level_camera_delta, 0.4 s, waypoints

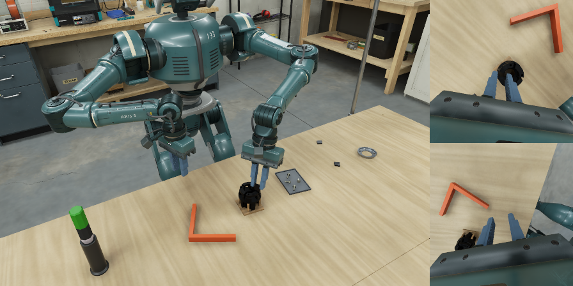R -133 588 740, 1 100 0, -73 0 68, 30. L 98 621 700, -12 97 -20, -85 0 52, 18. Base. Camera 721, -3 56 83, 100 5 0

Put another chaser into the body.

R500500500500500500500 L500506501500501501491
